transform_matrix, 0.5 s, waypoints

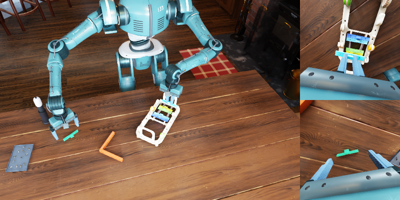R 470 -533 70, 0 0 -100, 48 -88 0, 110. L 460 27 133, 0 0 -100, -71 -70 0, 17. Base. Camera 1286 -341 1074, -66 20 -72, 27 96 2
right matrix: 0.876 0.483 -0.002 0.470 0.483 -0.876 0.000 -0.533 -0.001 -0.001 -1.000 0.070; gripper: 0.110
left matrix: 0.700 -0.714 -0.001 0.460 -0.714 -0.700 0.003 0.027 -0.003 -0.002 -1.000 0.133; gripper: 0.017
base: 0.000 0.000 0.000

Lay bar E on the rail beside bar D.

right matrix: 0.876 0.483 -0.002 0.470 0.483 -0.876 0.001 -0.532 -0.001 -0.002 -1.000 0.070
left matrix: 0.724 -0.690 -0.001 0.458 -0.690 -0.724 0.003 -0.007 -0.003 -0.002 -1.000 0.109; gripper: 0.000
